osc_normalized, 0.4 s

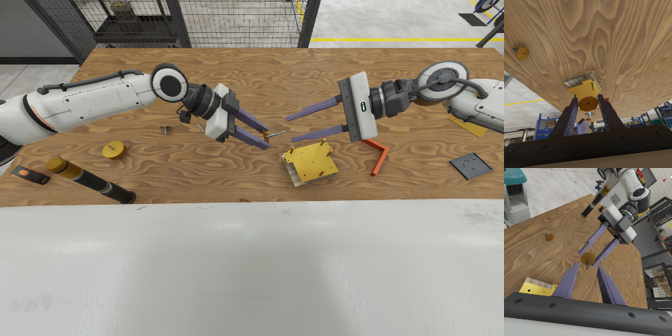R 424 -115 193, 13 81 -57, 80 26 54, 44. L 432 -39 147, 0 -73 -68, 100 0 0, 46. Base. Head -1 63. Camera 133 -1 542, 45 -1 -89, -2 -100 0

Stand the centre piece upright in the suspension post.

[0.025, 0.137, -0.097, -0.013, 0.001, 0.000, 0.68, 0.000, 0.000, 0.000, 0.000, 0.000, 0.000, 0.43, 0.000, 0.000, 0.000, 0.000, 0.000]
